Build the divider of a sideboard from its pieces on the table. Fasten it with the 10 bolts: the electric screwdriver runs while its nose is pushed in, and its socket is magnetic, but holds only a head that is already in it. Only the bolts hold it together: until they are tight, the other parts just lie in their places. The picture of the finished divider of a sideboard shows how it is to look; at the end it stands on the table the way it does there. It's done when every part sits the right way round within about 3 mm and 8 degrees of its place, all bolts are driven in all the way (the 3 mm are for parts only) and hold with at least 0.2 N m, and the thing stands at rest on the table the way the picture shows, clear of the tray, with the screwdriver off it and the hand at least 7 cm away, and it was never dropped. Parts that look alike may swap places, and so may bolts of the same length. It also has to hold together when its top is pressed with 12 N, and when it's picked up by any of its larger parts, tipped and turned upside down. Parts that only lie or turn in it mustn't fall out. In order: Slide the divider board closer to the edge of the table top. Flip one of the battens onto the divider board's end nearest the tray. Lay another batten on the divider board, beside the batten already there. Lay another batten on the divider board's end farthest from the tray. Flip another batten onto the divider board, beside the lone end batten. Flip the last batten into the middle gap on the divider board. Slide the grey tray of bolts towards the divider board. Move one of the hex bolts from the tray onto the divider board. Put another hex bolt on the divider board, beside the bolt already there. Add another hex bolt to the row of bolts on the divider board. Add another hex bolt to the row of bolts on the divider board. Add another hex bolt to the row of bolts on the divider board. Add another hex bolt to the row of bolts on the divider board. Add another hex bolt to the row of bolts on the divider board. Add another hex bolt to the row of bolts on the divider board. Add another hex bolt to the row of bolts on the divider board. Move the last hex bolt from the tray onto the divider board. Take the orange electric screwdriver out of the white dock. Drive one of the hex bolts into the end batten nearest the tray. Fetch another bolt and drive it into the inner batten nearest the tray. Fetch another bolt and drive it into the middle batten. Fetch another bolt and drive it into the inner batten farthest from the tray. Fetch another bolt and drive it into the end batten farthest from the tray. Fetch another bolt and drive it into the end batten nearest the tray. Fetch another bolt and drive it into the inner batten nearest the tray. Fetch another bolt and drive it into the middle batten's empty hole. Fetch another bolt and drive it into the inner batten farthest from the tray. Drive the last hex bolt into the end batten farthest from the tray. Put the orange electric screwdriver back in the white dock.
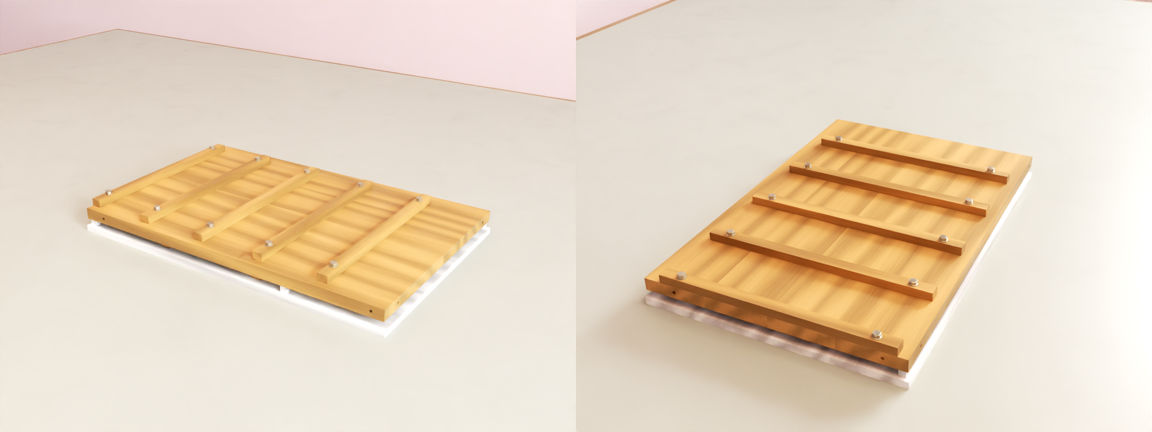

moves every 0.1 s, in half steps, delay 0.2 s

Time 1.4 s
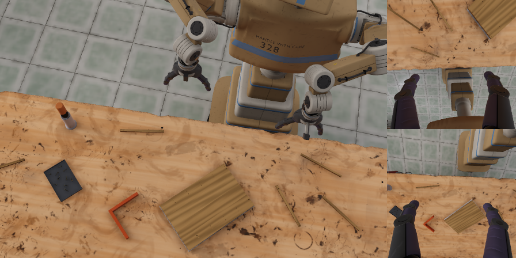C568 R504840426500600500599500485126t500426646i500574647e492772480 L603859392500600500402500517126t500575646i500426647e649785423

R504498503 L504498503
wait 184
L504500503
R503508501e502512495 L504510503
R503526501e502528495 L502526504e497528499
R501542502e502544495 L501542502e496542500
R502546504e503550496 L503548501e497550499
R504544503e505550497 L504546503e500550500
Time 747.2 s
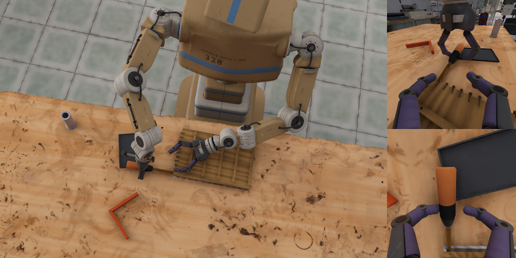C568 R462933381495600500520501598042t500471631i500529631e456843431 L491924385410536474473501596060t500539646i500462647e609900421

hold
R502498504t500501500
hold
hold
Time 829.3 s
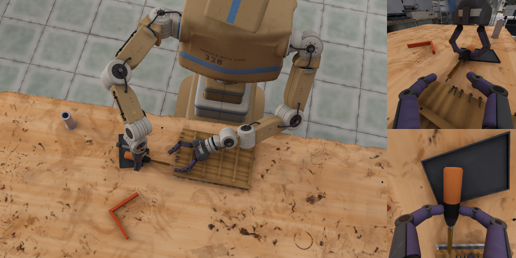C568 R459931388501600499523500597024t500480630i500520629e443841437 L491924384411536473471501596059t500539646i500462647e608904425

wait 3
R502490504 L504494503
R500484504 L508492503
R496474506 L511490504
R496466506 L513488504
R500454504499504498500 L514484506
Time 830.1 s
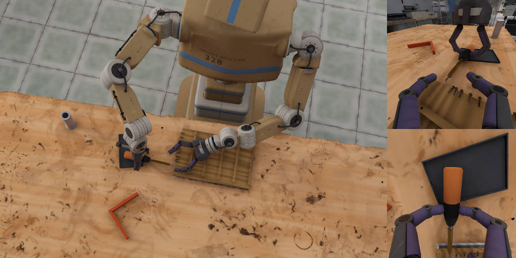C568 R459930388501600499523501597024t500480630i500520629e443840437 L492924384411536473471501596059t500539646i500462647e608904425

R504446503496512496500 L517484507
R507446501494522492500e488472515 L518482509
R515452499493532486500e485472519 L515480508
R525460496491540482500 L515482508
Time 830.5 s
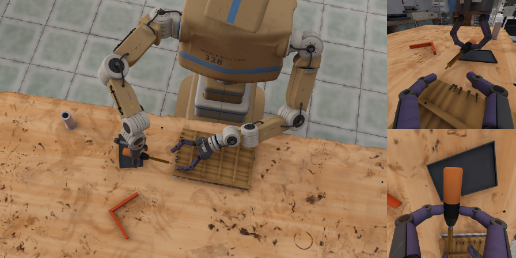C568 R458921389503600497527502596024t500480630i500520629e441835440 L495921385411536473471501596059t500539646i500462647e611904425

R530466496491546478500 L516484505
R532468497492548475500 L514482506
R530470498494548474500 L513480504
R528472497495546473500 L515480504
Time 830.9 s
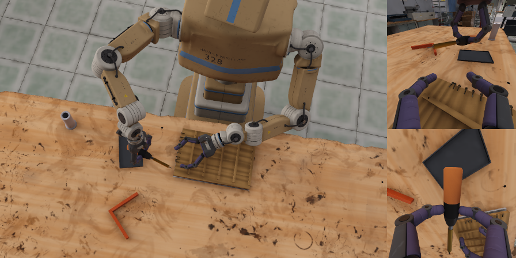C568 R463913387514598489554502584024t500480630i500520629e435832445 L498918386411536472471501596059t500539646i500462647e614904424

R528474497498546470500 L515478504
R529478495500544469500 L514478506
R527480495502544468500 L514478506
R528480497503544467500 L513478504498500501500
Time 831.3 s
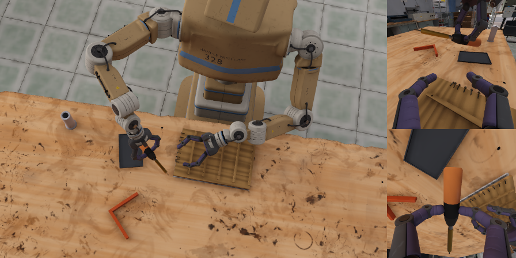C568 R469908386527594478580491559024t500480630i500520629e428836451 L501914387411536472471501596059t500539646i500462647e617903424

R526480498505542466500 L513480503499500503500
R523480497507542465500 L512478501498498505500e511498495
R523480497509540464500 L511480499496496506500
R526482498511538463500 L512480496496496506500
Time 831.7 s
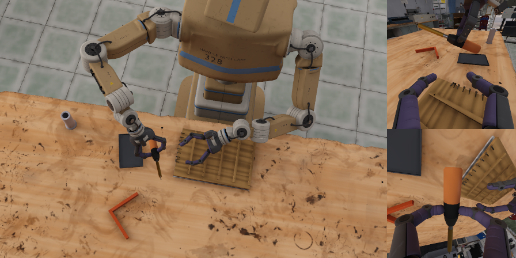C568 R475904385540586468590469530024t500480630i500520629e423841456 L503910388411535472471501596059t500539646i500462647e619903423

R528484497511538461500 L513478495497496508500
R525484496511536461500 L512480496497496508500
R523484497512534462500 L512482496496498506500t500499500
R523486497514534461500 L512478496496498506500
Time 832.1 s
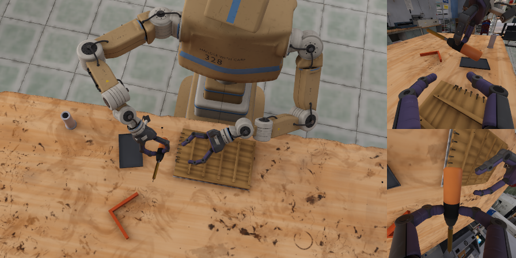C568 R481901383552576461582443500024t500479630i500520629e419847460 L505906387410530469468502595059t500539646i500462647e621903423

R525486496516534461500 L510478497497496508500
R522486495518532460500 L510478497497496508500
R522488495519530457500 L511478499497496508500
R523488497519530457500 L511478499496496506500
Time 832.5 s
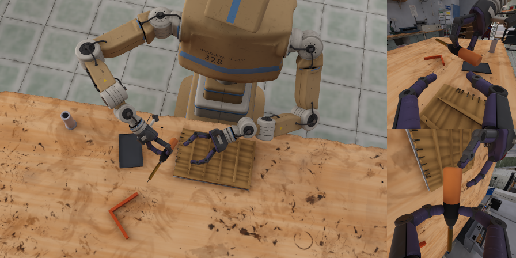C568 R486898382561564453559424473024t500479630i500520629e417853464 L507902385409525466466502594059t500538646i500462647e623904424

R523488497519528457500e495522512 L512480496496496506500
R523490497519528457500 L512480496497496508500
R523492497519526457500 L512480496497496508500e508498503
R523492497520524456500 L513476498497496508500
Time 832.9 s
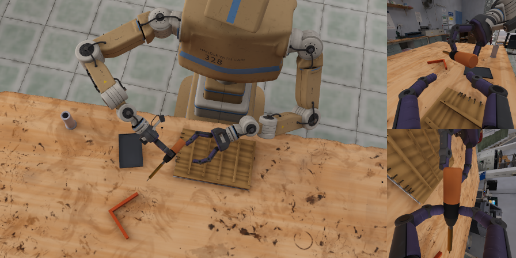C568 R491895380568550447524416451024t500479630i500520629e415858467 L509897384409520463463503593059t500538646i500462647e625906425

R523494497522522455500 L513478500496496506500
R523496497522522455500 L513480498496498506500
R521494498519518461500 L512480496496498506500
R513494500511510477500
